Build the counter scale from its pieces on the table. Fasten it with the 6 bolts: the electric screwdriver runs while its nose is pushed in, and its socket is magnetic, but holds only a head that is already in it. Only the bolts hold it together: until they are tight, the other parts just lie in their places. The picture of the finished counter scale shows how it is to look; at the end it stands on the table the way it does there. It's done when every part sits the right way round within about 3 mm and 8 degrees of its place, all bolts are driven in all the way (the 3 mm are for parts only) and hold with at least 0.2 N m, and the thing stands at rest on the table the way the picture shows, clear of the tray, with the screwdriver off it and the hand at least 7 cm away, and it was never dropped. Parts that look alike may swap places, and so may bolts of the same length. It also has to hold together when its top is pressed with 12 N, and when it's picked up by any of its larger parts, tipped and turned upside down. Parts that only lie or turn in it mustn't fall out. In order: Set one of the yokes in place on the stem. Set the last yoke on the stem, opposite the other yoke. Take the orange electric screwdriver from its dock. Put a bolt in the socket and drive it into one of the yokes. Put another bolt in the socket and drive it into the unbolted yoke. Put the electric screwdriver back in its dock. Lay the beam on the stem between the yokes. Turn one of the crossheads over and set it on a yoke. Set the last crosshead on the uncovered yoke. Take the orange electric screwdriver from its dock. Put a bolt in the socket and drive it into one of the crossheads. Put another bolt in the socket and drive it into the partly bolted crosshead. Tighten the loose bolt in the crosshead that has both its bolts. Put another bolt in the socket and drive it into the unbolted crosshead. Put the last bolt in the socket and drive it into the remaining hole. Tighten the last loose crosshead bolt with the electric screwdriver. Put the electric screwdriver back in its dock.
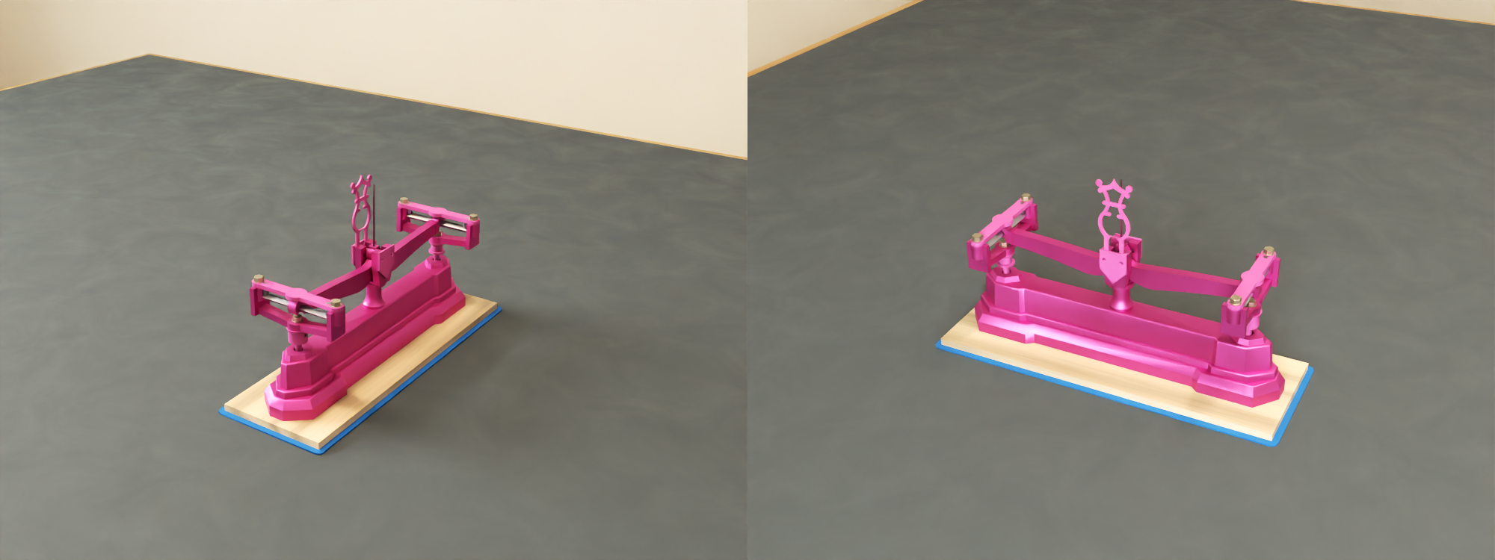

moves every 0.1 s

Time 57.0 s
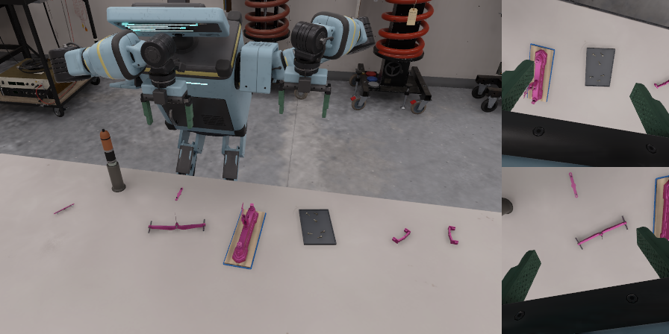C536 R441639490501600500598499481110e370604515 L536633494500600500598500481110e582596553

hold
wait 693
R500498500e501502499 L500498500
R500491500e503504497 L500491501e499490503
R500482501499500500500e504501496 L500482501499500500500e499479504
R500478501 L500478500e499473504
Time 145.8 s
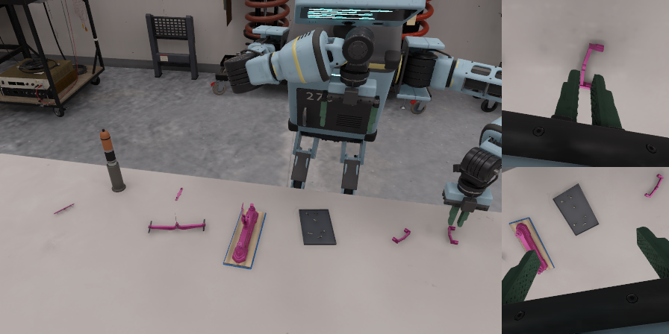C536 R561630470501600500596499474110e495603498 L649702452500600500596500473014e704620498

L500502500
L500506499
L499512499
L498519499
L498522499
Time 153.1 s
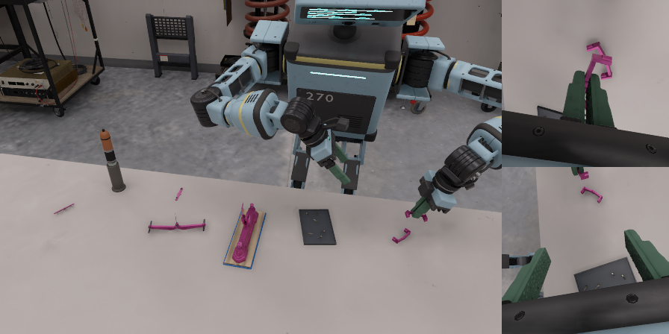C536 R564659460567574494483508402085e468636509 L616694455468594514490512401004e695620487

R510517496509511492500 L464484503488542519500
R511516498504505496500 L464485503487541520500e489503490
R510511498501501499500 L464485503484540520500
R507507499500500500500 L463485503482539521500
R504506500 L464486503482538521500
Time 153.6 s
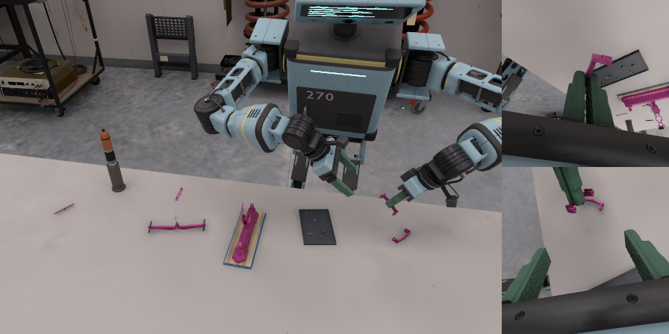C536 R569666458572569493474518405085e471641510 L596685457450584523426472438004e689623481

L465483502480537522500e487508489
R500500500 L468484503480533521500
L472486502482528519500
L478489501486520515500
L485494501490513511500
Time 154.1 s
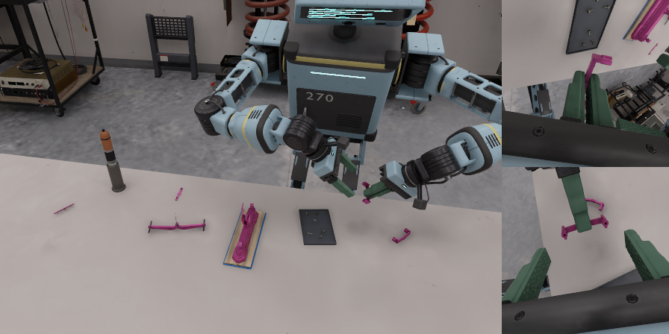C536 R570667458572569493474518405085e471642509 L580678458437572529425434499004e683628476

L492497501495507506500
L498499501498503502500
L500500500
hold
hold
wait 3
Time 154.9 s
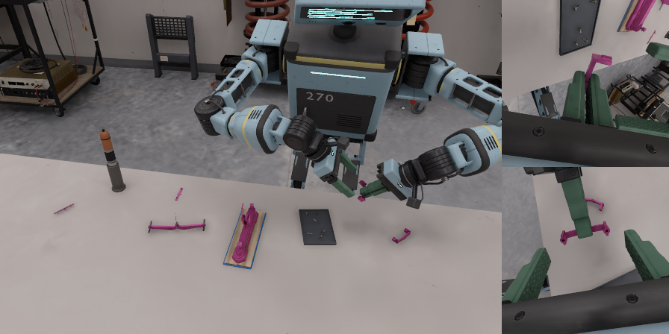C536 R570667458572569493474518405085e471642509 L578677458435570530429430507004e682629476

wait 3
R503503500
R506506500
R510510500
R513514500
R514514499500499501500
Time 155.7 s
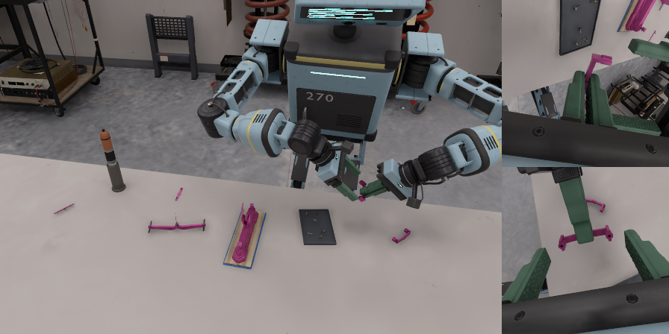C536 R574671458572569493474518405085e474644508 L578677458435570530429430507004e682629476

R511511499
R508508499
R504505499
hold
hold
R501500501500500500460
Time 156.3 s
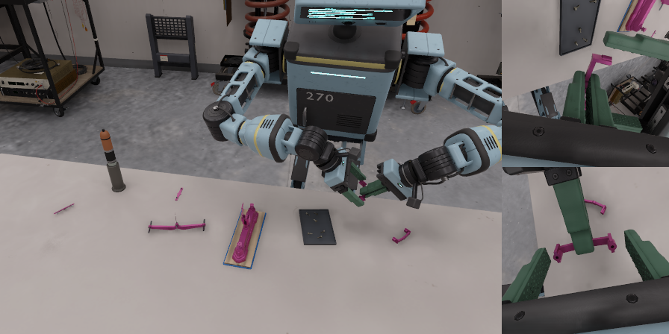C536 R577675457571570494475517405085e477646507 L578677458435570530429430507004e682629476

R500500501500500500460
R500500500500500500460
R500500500500500499460
R500500500500500500490
R500500500500500500490
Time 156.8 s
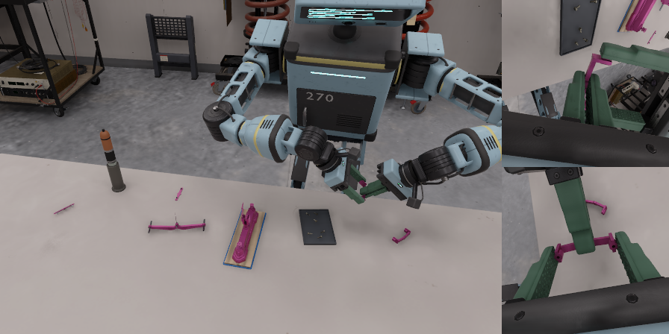C536 R577675458571570494475517405066e477646507 L578677458435570530429430507004e682629476

R500500500500500500490
hold
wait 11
L500500500500500500516
hold
hold
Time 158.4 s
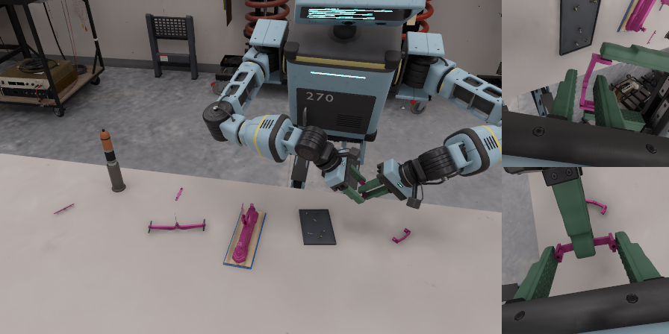C536 R577675458571570494475517405066e477646507 L578677458435570530429430507020e682629476

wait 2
L500499500
L502497499
L506494497
L510490495
L514485494e508491505
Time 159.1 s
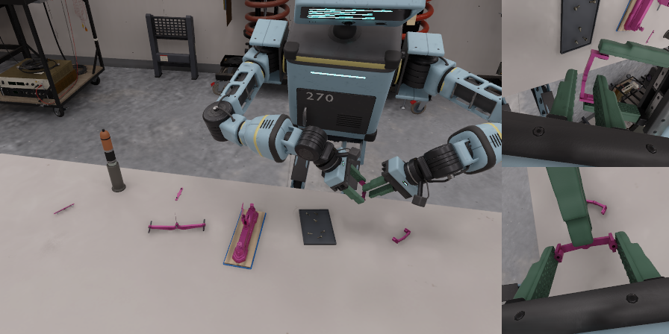C536 R577675458571570494475517405066e477646507 L581673456435570530429430507020e683628477

L514485494
L511488495
L506494497
L502497498
hold
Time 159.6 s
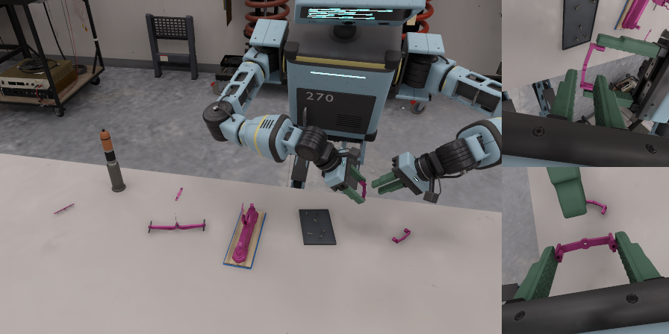C536 R577675458571570494475518405066e477646507 L585669454435570530429430507020e686625479

hold
hold
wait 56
R495501500502502501500
R488502502504505503500
R478504504508509506500
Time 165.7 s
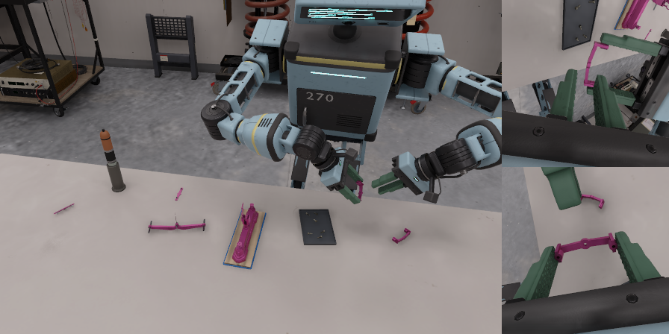C536 R574675458569572493469521407066e475645508 L585669454435570530429430507020e686625479

R469505506512513508500e482486505
R459506508515517510500
R452508509517520513500
R449508510517522514500
R448509510516523514500
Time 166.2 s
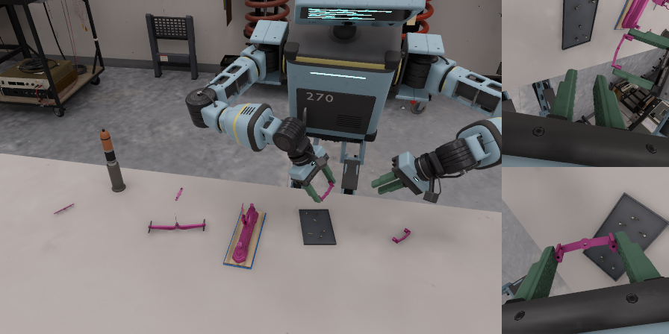C536 R550679463550587495434534433066e463637513 L585669454435570530429430507020e686626479

R448509509514524514500
R448508509513525515500
R448507509512526515500
R448507509510526515500e483485514
R449507509508526514500
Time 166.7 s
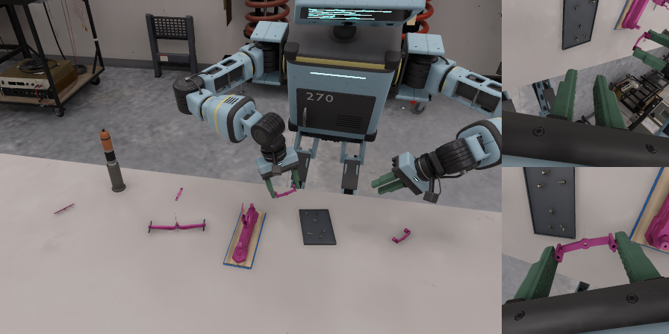C536 R522684468523597498405523480066e453630521 L585669454435570530429430507020e686626479

R450507509507527514500
R455509508505524513500
R462511506503520512500
R471512504502515509500
R481511502501510506500
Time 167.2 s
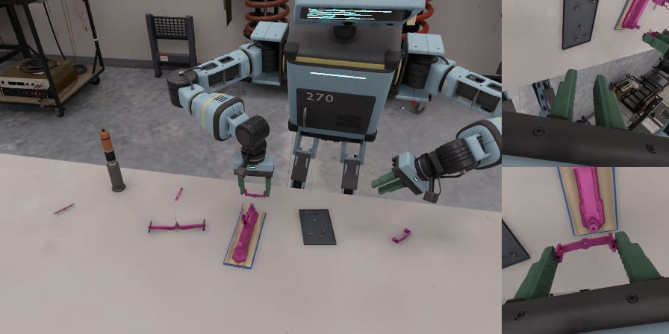C536 R501689472503600500402503519066e447628527 L585669454435570530429430507020e686626479

R490509501500505503500
R498507501
hold
hold
hold
R500500500
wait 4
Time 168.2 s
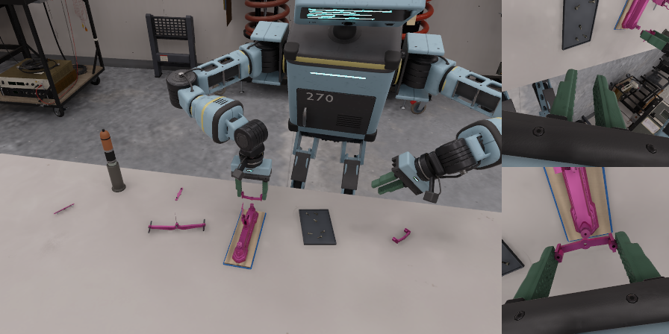C536 R500692472501600500402501521066e446629528 L585669454435570530429430507020e686626479

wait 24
R500502500
R500506499
R500509499
R500510500
R500508500
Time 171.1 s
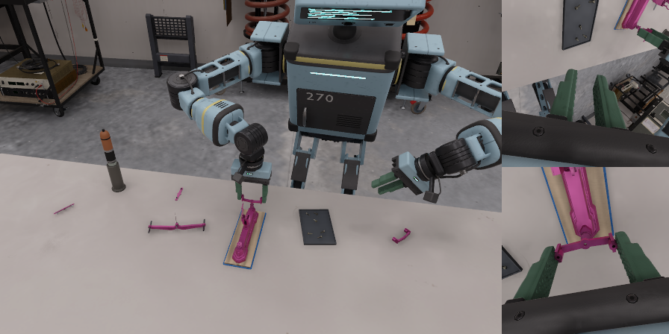C536 R500695472501600500402501521066e447631528 L585669454435570530429430507020e686626479

R500507500
R500505500
R499503500
hold
R500501500
R500501500
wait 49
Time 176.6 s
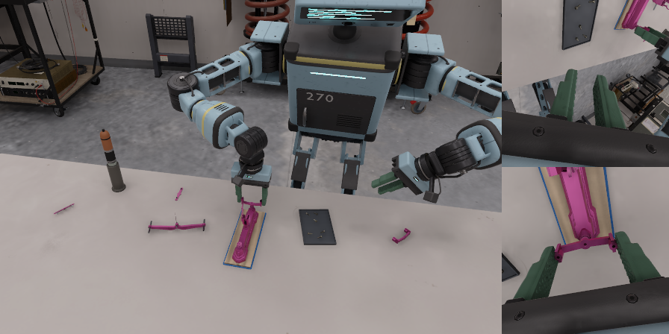C536 R499697472501600500402501521066e447632528 L585669454435570530429430507020e686626479

R500501500501500500518 L501501500500499500494
L502502500502497497500
L504505499505493494500
L507509498509487490500
L510513499512482486500e500491500
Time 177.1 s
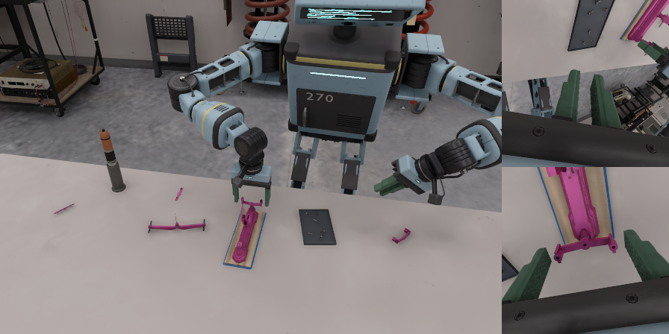C536 R499697472501600501402501521084e447632528 L587672454439574528421439489014e686625479

R500498500 L513516498514476482500
R500495500 L514518497516471479500
R500490500 L516520497516467478500
R500484500 L516519497514465478500e497489497
R500482500e498489500 L516520497512465479500
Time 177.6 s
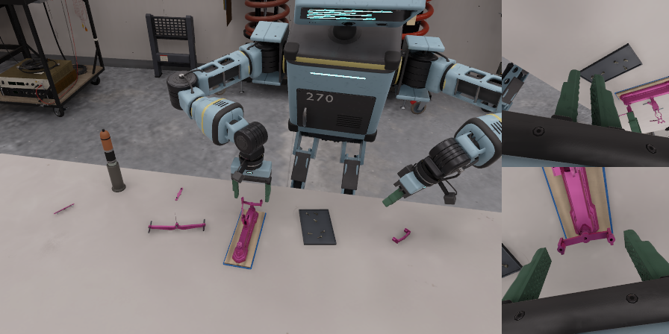C536 R499693472501600501402501521084e447630528 L595682453457588520430481432014e686619478

R499483500 L516520497511464480500
R500485498 L516518496509462481500
R500494501 L517521497508462482500
R500496500 L517518496506461483500
L517518497504460483500
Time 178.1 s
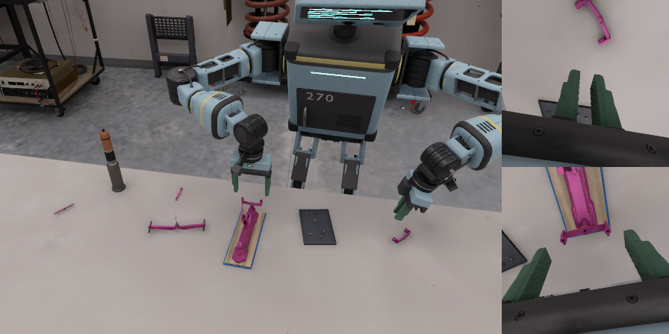C536 R499687472501600501402501521084e446626528 L605693450479597510491508401014e683617477

L516518497502460484500e492495495
L516518497500461485500
R500500500 L514516497499465488500
L512514498498471491500
L509508498498479493500e495498496
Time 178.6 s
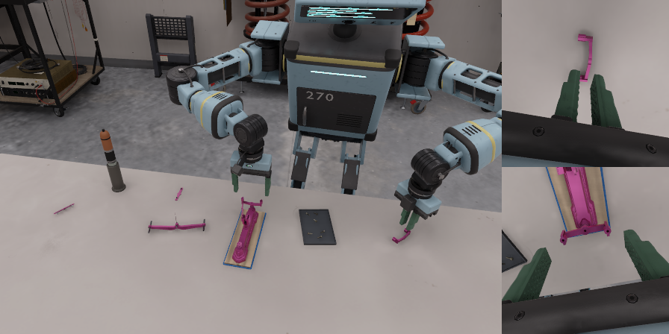C536 R499687472501600501402501521084e447626528 L612701449498600501553502415014e680616474

L505505499499487495500
L502502500499494498500
R500497499499500500500 L500499499499498500500
R501501500
hold
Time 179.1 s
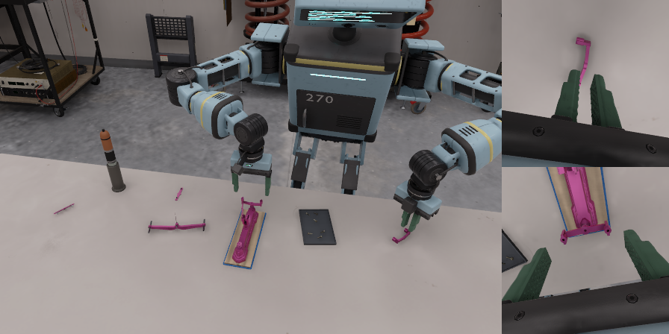C536 R499687472501600500402501521084e446627528 L613702449501600500560499420014e679616473

hold
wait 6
L500504500
L500509500
L501516501
L501521501
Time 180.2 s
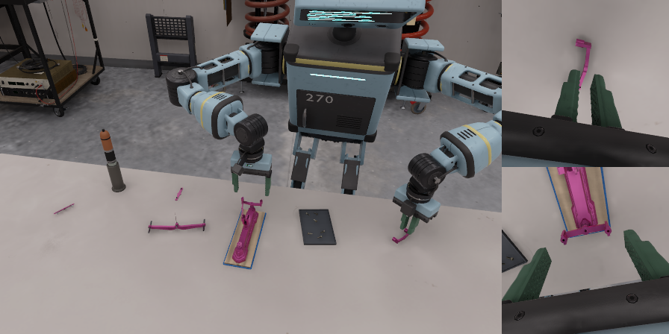C536 R499687472501600500402501521084e446627528 L613706449501600500560500420014e678617473

L500521500
L500517500
L500511500
L500507500
hold
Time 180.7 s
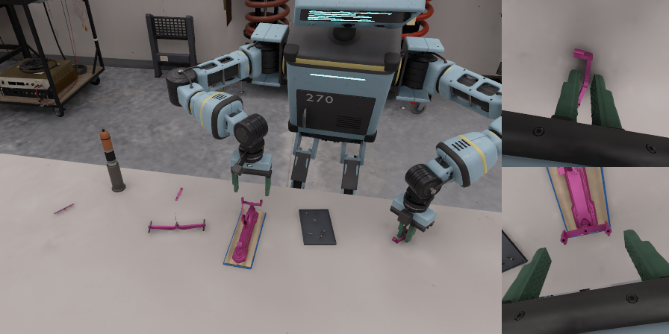C536 R499687472501600500402501521084e446627528 L613714449501600500560500420014e676622472

L500501500
L500500500500499500486
hold
hold
hold
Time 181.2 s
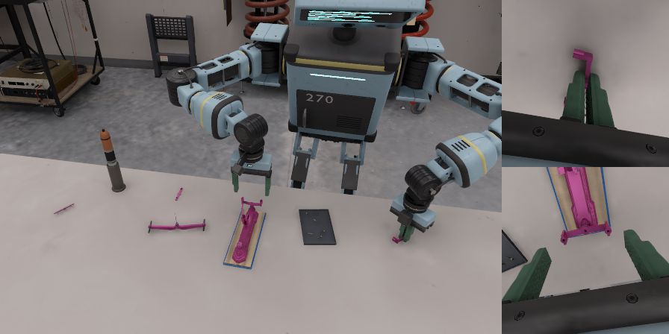C536 R499687472501600500402501521084e446627528 L613714449501600500561500420004e676622472

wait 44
R501499500500499500504
R505498499500496498500 L500497500
R512495497499493496497 L499492500
R521492496498487493500 L496486501501498502500e502491501
R530489494498481489500 L492480502502496504500
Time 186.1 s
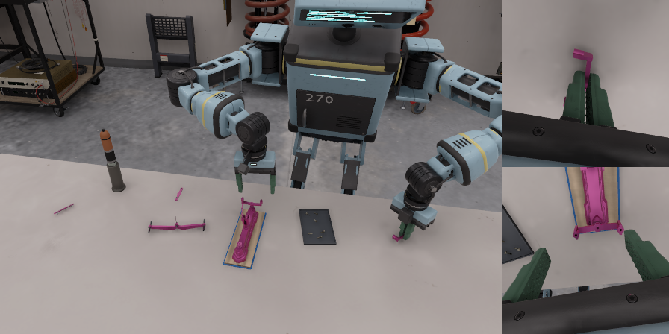C536 R505685471507600499401507510085e447628527 L612711449500600500562501421004e677620472

R539486492496475486500 L484474504505491509500
R546483491493472485500 L475469505508485514500
R549482491491471484500 L467467508513481518500
R548480490489471483500e512505488 L462466510517478521500
R547481490487471483500 L458465510520476522500
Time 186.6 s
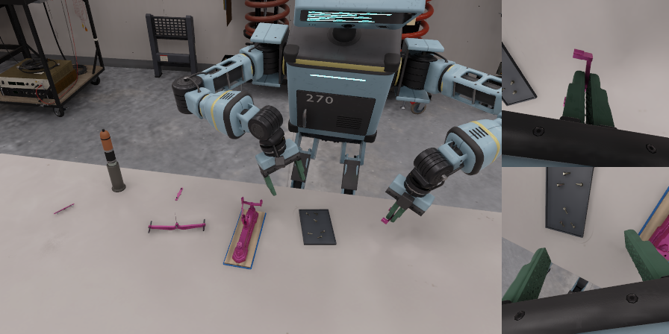C536 R529676466536593497415531458085e453630520 L598694453471595515577532445004e681618475

R548481490485472484500 L458465509522477521500
R548481490483473484500 L462468508521481518500e500505500
R547481490482474484500 L469472507519485515500
R544483491482477485500 L477479505514489511500
R541488492483481487500 L486488503510493507500
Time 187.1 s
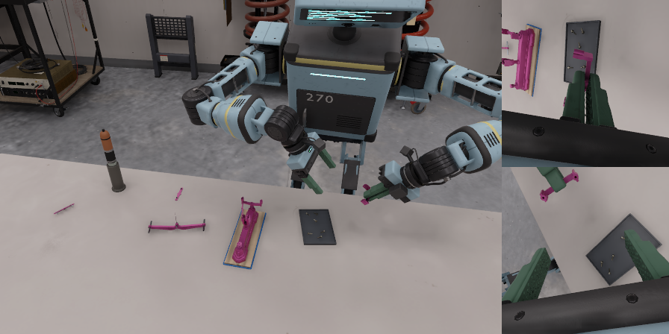C536 R554666460563578494457529415085e462637513 L580678457438573530573567488004e681621475

R535493493486486490500 L494494502
R530500495489490493500 L498498501
R522505497494495496500 L500500500500500500500
R514507498498498498500 L500500500
R508507499
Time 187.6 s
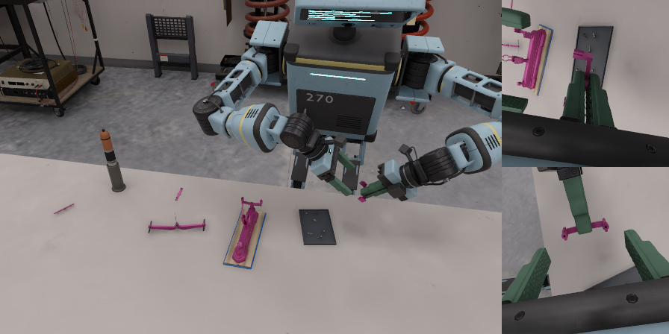C536 R568666458572569493474518405085e470642509 L578677457435570531572569494004e681622475

R506505500
R503503500
hold
hold
hold
hold
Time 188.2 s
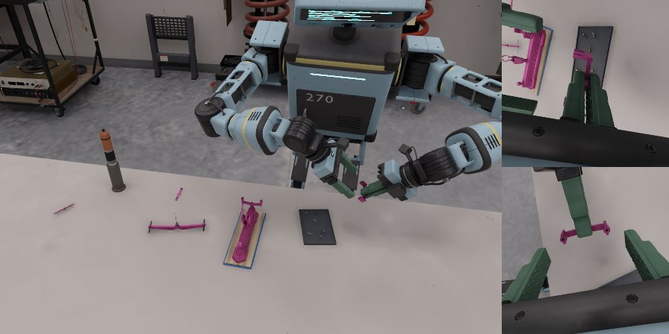C536 R570667458572569493474518405085e471643509 L578677458435570531572569493004e681622475

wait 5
R502501500
R505504499
R509509499500500501500
R513513499
R514513499
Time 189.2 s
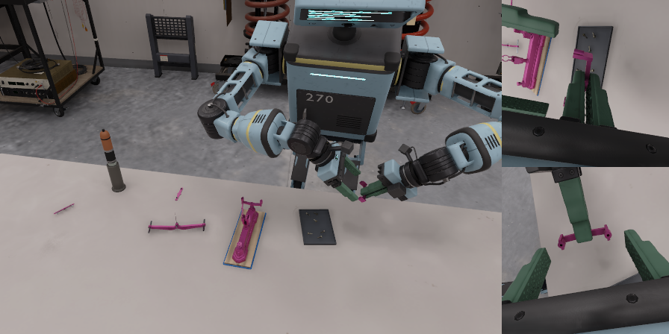C536 R573670457572569493474518405085e474644508 L578677458435570531572569493004e681622475

R512512499
R509509500
R506505500
R503502500
hold
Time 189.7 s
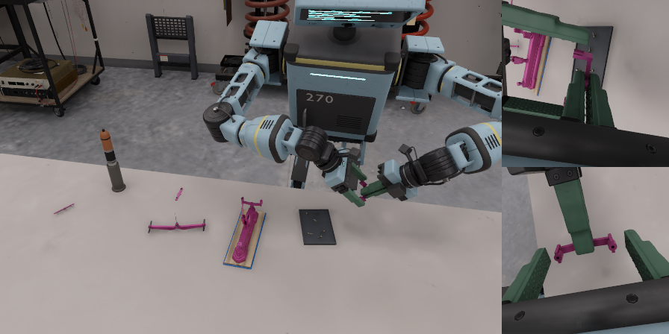C536 R578674457572569493474518405085e477646506 L578677458435570531572569493004e681622475

hold
R500500500500500500460
R500500500500500500460
R500500500500500500460
R500500500500500500460
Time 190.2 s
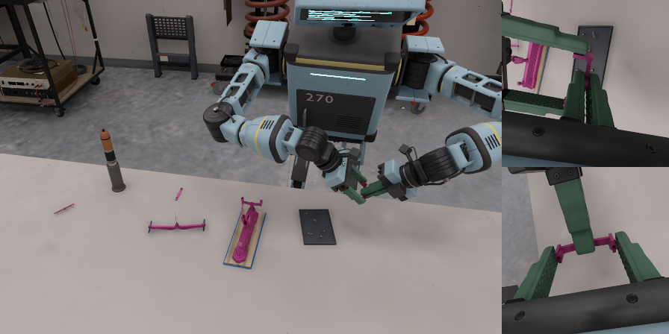C536 R578675457572569493474518405066e477647506 L578677458435570531572569494004e681622475

R500500500500500500490
R500500500500500500490
R500500500500500500490
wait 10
L500500500500500500516
hold
hold
hold
hold
hold
L501499500
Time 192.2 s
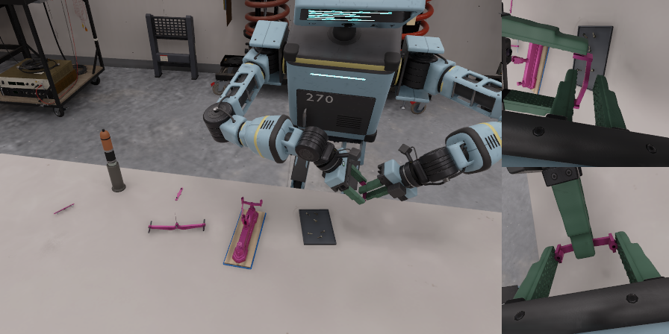C536 R578675457572569493474518405066e477647506 L578677458435570531572569494020e681622475

L505495498
L509490496
L512486494
L514484494
L512487495
